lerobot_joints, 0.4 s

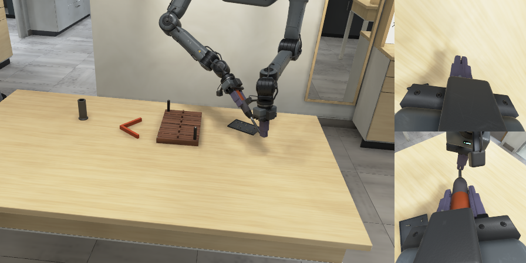R joints 35 19 -94 85 10 -21 25, 428 134 196, 50 70 -51, 87 -39 31, 34. L joints 14 3 -9 71 13 -80 50, 521 264 121, 8 12 -99, 82 -58 0, 1. Torso joints 636. Base. Camera 1960 490 893, -82 -30 -48, -38 93 6
{"right_j1.pos": 35.5, "right_j2.pos": 19.3, "right_j3.pos": -93.5, "right_j4.pos": 85.4, "right_j5.pos": 10.2, "right_j6.pos": -21.2, "right_j7.pos": 24.6, "right_grip.pos": 36, "left_j1.pos": 13.6, "left_j2.pos": 3.4, "left_j3.pos": -8.5, "left_j4.pos": 70.6, "left_j5.pos": 12.8, "left_j6.pos": -79.7, "left_j7.pos": 49.8, "left_grip.pos": 1, "t1.pos": 636.3, "forward.pos": 0.0, "left.pos": 0.0, "turn_left.pos": 0.0}

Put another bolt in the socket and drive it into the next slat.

{"right_j1.pos": 29.9, "right_j2.pos": 19.2, "right_j3.pos": -85.5, "right_j4.pos": 85.4, "right_j5.pos": 6.4, "right_j6.pos": -19.8, "right_j7.pos": 40.6, "right_grip.pos": 0, "left_j1.pos": 13.6, "left_j2.pos": 3.4, "left_j3.pos": -8.5, "left_j4.pos": 70.6, "left_j5.pos": 12.8, "left_j6.pos": -79.8, "left_j7.pos": 49.8, "left_grip.pos": 0, "t1.pos": 636.4, "forward.pos": -0.1, "left.pos": 0.0, "turn_left.pos": 0.0}
